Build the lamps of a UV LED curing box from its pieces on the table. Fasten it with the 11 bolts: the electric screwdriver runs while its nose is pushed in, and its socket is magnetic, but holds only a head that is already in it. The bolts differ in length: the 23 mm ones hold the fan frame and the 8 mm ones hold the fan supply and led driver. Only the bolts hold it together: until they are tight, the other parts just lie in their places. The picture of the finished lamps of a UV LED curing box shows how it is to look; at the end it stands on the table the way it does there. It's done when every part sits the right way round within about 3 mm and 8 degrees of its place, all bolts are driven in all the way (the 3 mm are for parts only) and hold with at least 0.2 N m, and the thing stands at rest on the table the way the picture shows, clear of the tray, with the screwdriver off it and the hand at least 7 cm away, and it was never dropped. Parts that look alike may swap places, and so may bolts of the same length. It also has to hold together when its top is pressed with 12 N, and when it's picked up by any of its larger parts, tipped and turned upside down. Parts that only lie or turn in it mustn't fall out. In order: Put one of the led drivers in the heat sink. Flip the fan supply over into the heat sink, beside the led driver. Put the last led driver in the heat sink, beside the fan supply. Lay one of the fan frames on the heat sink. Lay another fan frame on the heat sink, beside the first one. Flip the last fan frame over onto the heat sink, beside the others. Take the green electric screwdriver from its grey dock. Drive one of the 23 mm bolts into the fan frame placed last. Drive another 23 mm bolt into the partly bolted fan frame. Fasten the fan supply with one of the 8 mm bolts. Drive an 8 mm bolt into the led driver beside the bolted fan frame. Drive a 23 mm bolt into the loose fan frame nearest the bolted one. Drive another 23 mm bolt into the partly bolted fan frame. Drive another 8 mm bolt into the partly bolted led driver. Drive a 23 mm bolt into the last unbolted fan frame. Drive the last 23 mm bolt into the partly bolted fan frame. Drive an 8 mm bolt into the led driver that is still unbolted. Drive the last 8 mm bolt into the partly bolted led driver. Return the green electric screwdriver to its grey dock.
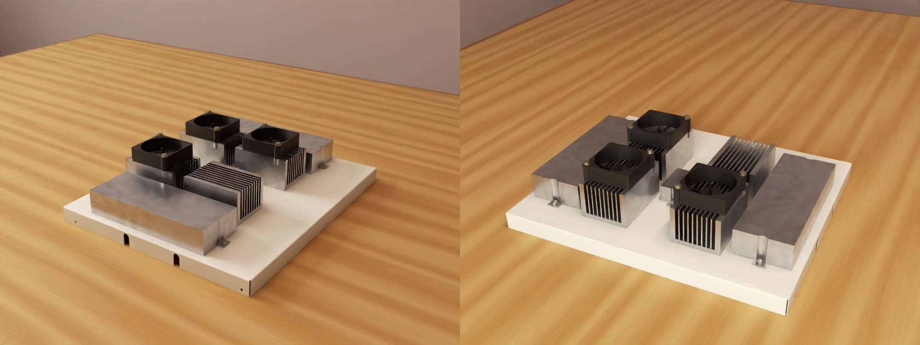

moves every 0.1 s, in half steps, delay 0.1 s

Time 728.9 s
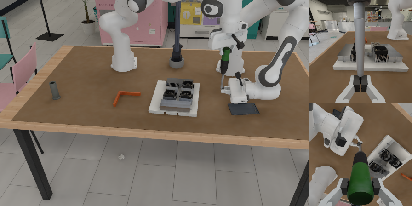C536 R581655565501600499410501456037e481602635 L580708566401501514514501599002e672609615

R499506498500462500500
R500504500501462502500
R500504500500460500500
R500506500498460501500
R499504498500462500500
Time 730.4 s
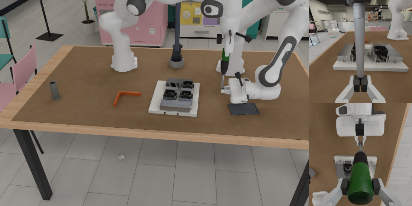C536 R581655566502600501485501401037e480603632 L580708566401501514514501599001e672609615

hold
R500504500
hold
hold
hold
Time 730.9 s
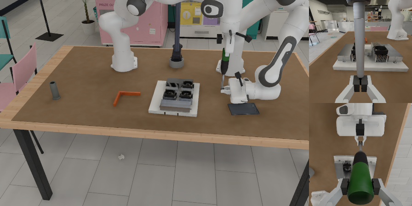C536 R581655566502600501486501401037e480603632 L580708566401501514514501599002e672609614

hold
hold
hold
L500498500501500502511
hold
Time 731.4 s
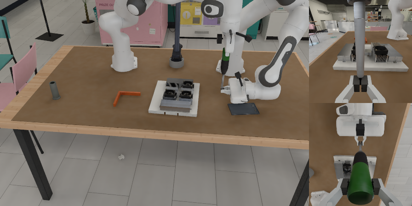C536 R582655566502600500486500401036e480603632 L580708566401501514514501599002e671609614

L500498500
hold
hold
hold
hold
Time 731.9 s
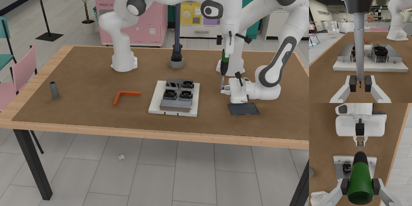C536 R581656565502600501486501401037e480603632 L580708566401500514514501599013e672610614

hold
hold
R500492500 L506500498
R496490501 L514500498
R486486502 L526500496499500498500
R467484502 L534500496496500495500
